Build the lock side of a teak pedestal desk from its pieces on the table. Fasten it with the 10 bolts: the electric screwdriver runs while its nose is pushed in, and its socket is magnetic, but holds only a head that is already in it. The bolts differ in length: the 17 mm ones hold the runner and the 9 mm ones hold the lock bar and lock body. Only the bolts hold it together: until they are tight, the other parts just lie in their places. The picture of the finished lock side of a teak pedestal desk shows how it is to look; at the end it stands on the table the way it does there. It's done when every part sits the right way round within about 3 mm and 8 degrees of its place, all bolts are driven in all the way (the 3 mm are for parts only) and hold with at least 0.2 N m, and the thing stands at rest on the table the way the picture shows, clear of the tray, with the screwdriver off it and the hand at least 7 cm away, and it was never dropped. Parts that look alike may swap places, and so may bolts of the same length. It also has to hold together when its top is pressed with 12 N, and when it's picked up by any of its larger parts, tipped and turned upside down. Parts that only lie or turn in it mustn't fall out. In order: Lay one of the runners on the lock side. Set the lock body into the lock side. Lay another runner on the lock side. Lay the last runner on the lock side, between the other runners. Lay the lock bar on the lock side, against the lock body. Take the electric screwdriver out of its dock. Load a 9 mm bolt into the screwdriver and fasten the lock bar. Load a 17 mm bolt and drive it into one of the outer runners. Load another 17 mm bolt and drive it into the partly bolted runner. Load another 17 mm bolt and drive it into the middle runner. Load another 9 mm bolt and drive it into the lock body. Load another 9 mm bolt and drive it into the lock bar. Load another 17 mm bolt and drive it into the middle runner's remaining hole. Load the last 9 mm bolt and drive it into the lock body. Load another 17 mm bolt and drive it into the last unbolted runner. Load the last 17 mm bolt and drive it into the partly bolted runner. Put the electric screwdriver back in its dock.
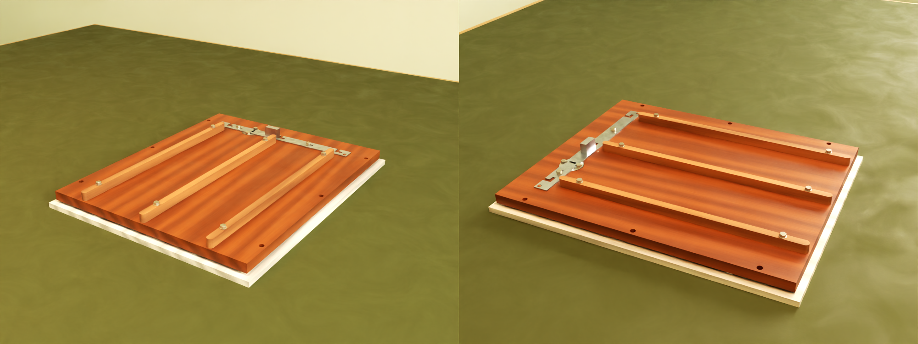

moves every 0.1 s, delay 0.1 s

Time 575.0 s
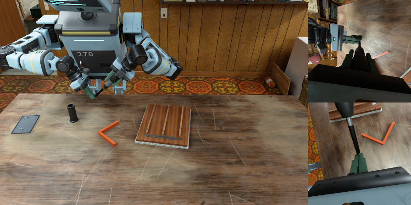C535 R423674508551586495490500401002e319624524 L446650505430571508571570493036e527653550

R504497500
hold
R503497500
hold
R502498500
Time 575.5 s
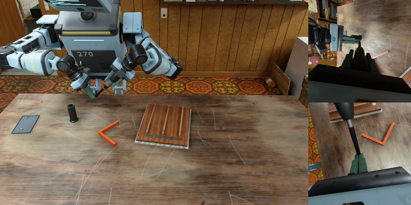C535 R423674508551586495490500401001e319624524 L446650505431572507571570493036e527653550

R500500500
R498501501 L498502500500500501500
R499501501
hold
hold
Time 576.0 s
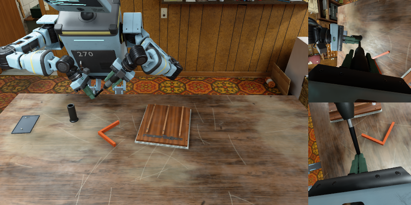C535 R423674508552586495490500401001e318624524 L445651505430571508571570493036e526654550

hold
hold
hold
hold
hold
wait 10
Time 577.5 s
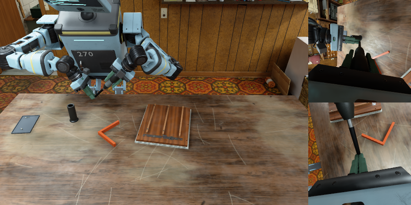C535 R423674508552585495490500401001e318624524 L445651505430571508571570493036e526654550

hold
hold
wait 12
R500500500500500500514
R500500500500500500506
hold
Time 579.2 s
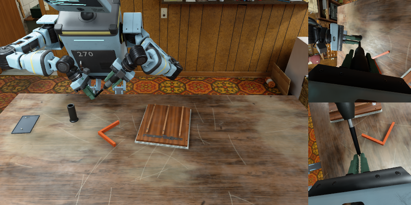C535 R423674508552585495490500401015e318624524 L445651505430571507571570493036e526654550

R499501500500500500495
R499500500500500500507
R495501500 L502497500
R491501501 L505494499
R484501500501502501500 L511494496500499498500
